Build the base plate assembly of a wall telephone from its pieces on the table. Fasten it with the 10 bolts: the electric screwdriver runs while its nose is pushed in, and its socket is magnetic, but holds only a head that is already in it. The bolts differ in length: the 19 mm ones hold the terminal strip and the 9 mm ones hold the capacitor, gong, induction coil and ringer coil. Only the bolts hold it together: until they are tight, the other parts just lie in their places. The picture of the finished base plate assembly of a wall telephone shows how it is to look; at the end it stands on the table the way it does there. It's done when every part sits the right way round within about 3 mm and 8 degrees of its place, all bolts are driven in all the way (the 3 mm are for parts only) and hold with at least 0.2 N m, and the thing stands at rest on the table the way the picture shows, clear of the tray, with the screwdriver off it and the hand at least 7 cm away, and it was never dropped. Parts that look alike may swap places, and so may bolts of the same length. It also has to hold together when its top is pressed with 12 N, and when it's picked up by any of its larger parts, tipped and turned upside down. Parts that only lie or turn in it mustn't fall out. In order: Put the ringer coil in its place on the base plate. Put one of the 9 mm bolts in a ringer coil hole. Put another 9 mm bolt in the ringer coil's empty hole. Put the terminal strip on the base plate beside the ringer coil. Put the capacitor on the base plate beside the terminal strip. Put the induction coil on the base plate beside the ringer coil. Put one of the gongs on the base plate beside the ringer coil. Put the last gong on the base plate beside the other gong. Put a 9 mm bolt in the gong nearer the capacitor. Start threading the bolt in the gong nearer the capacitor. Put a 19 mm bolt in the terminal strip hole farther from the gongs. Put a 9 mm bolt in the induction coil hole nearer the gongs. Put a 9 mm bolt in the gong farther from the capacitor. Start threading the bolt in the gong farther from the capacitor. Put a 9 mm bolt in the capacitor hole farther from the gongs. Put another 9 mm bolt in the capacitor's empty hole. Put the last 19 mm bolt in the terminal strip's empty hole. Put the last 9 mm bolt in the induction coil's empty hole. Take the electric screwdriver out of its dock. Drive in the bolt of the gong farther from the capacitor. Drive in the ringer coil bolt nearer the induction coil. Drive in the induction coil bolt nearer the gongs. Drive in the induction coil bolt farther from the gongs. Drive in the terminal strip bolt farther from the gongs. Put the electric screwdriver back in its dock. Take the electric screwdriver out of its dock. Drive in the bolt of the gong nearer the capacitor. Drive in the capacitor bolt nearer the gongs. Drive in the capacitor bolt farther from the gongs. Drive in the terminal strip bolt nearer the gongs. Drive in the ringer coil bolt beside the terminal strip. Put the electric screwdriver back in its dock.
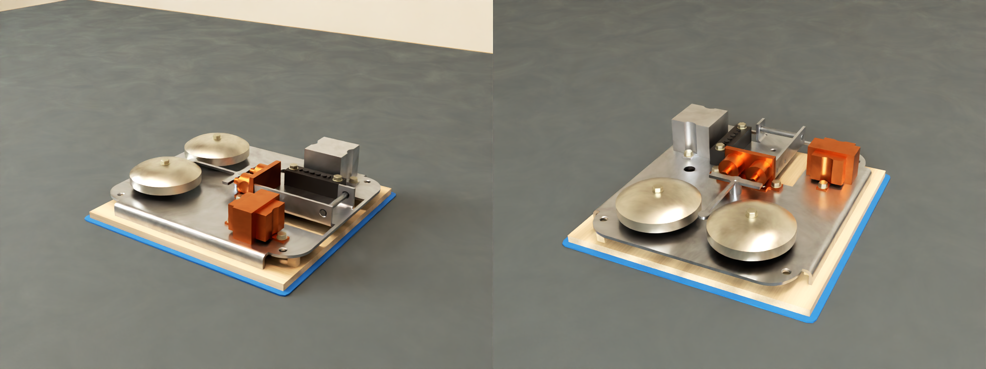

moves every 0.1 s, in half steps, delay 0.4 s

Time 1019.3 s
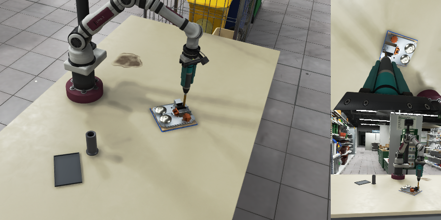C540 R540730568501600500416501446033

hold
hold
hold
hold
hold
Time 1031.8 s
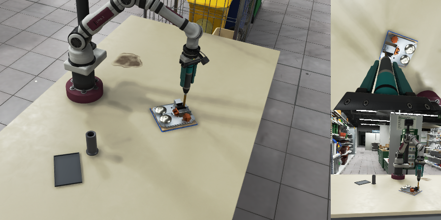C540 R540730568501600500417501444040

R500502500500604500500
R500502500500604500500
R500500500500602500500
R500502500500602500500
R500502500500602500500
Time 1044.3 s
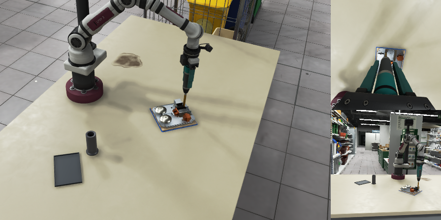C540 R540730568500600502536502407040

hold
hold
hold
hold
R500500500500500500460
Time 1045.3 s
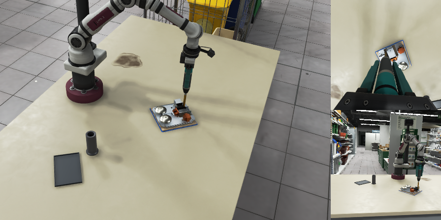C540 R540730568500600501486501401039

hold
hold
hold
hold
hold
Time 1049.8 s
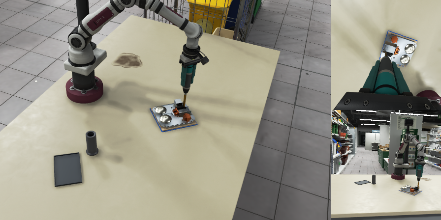C540 R540730569501600500417501445033

hold
hold
hold
hold
hold
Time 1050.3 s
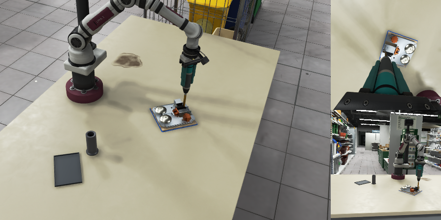C540 R540730569501600500417501445033

hold
hold
hold
hold
hold
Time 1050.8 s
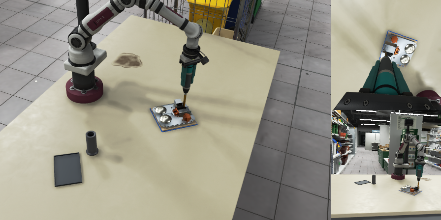C540 R540730569501600500417501445033

hold
hold
hold
hold
hold
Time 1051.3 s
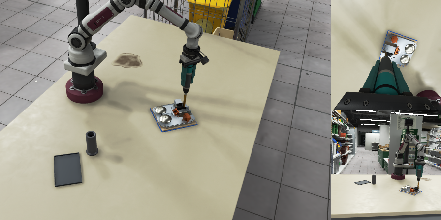C540 R540730569501600500417501445033

hold
hold
hold
hold
hold
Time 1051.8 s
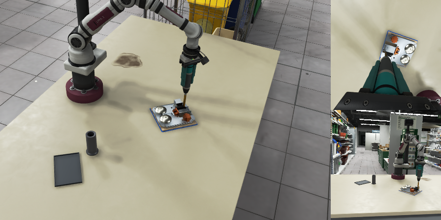C540 R540730569501600500417501445033

hold
hold
hold
hold
hold
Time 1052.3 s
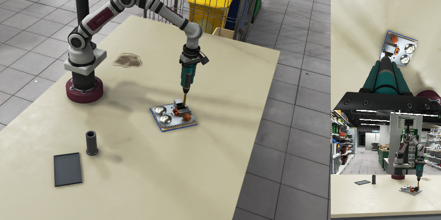C540 R540730569501600500417501445033

hold
hold
hold
hold
hold
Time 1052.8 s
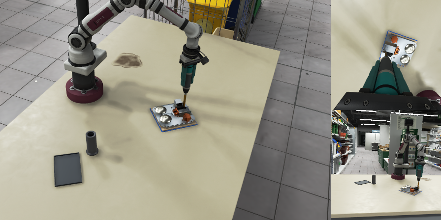C540 R540730569501600500417501445033

hold
hold
hold
hold
hold
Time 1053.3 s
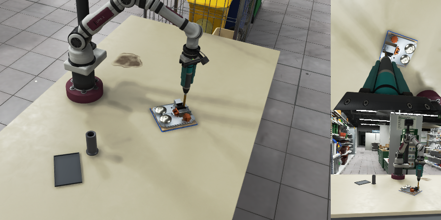C540 R540730569501600500417501445033

hold
hold
R502502499500500500515
hold
hold
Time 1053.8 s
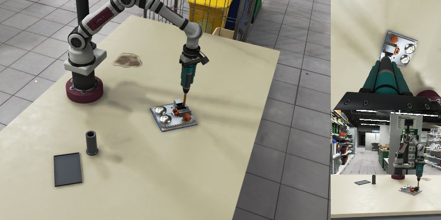C540 R540730569501600500417501445033

hold
hold
R498498501
R498490501
R500480500
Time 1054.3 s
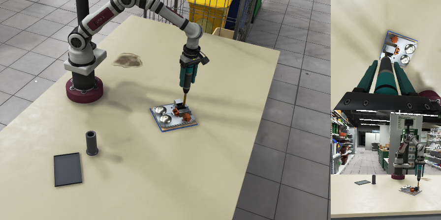C540 R540730568501600500417501445048

R502470499
R502458499
R500446500
R499434498
R498426496
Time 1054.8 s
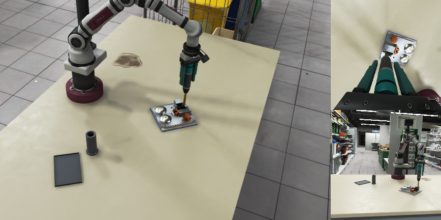C540 R540727568501600500417501445048

R499426498
R501432502
R501442502
R500456500
R500470500
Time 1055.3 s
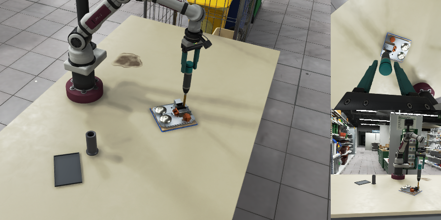C540 R540710568502600500417501445048

R500482500
R502490499
hold
R500500500
hold
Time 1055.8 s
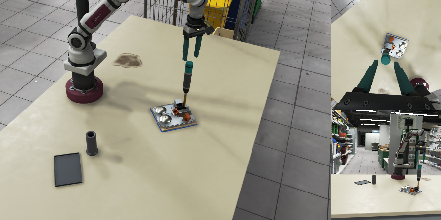C540 R540697568501600500417501445048

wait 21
R496488502
R491474504
R475462507
R458458510500502500500
R453464517497512499500
R453476523495526498500
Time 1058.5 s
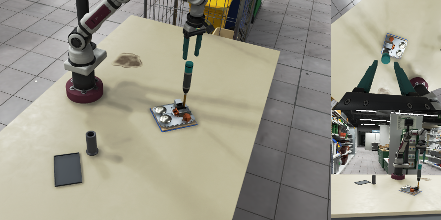C540 R540695568501600500417501445048

R462492523494532496500
R474506520493534494478
R482514519495536493500
R485518520496536491500
R489520520498536490500
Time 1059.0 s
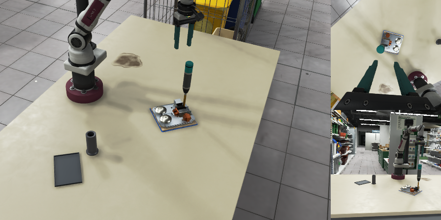C540 R530686572503600498412502453048

R492522521500536489500
R492524517498536490500
R493526514498536490500
R497528512500534489500
R500528511500534489500
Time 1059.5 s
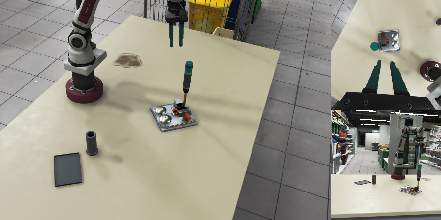C540 R525690577509599491401508485026

R501528508499536487500
R506532508499536487500
R510534509501534487500
R512536508501534487500
R517536508500534485500
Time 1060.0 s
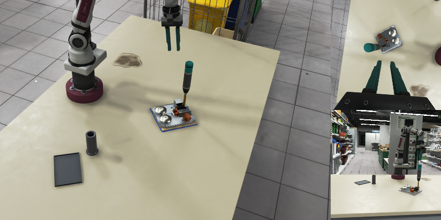C540 R524697581515598485403518519026

R519536509500534485500
R517536510500534485500
R515536509500534485500
R512532508500534485500
R509526509500534485500
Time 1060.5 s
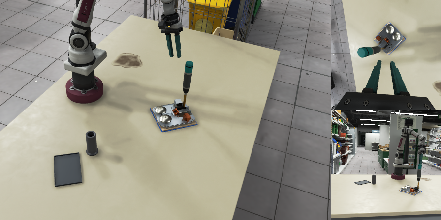C540 R527707583522595478418530549026

R505522507499534483500
R502518504499534483500
R501514502501532482500
R500510500501532482500
R500504500498532481500
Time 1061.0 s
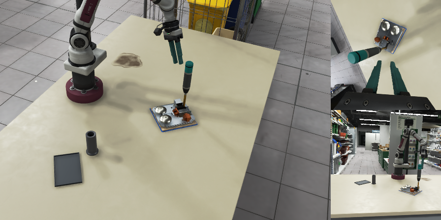C540 R531716585526591469443540572026

R499500498498532481500
R500500496497532479500
R503498497497530479500
R505498496499530478500
R505502496498530477500
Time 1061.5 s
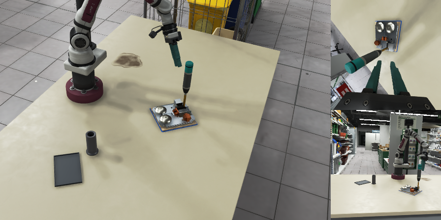C540 R531719586530586459475549584026

R505504496498530477500
R507504495500528476500
R508508494500528476500
R508512492501528478500
R509512491501528478500
